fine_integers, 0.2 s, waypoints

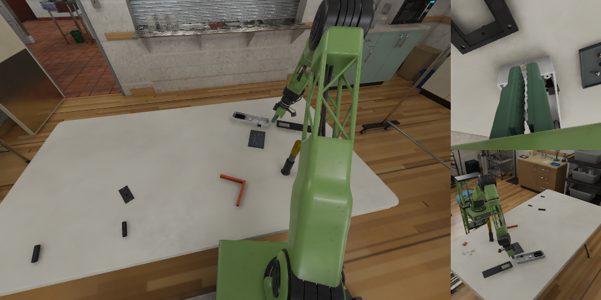R 914 -82 41, 8 27 -96, -95 32 1, 6. Base. Head 2 48. Camera 19 198 746, 67 2 -74, 3 -100 0
91415,-8176,4107,-16957,23582,2532,607,0,0,0,336,8361

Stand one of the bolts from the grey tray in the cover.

93350,-10028,4362,-17800,24782,1169,0,3,6,3,341,8361
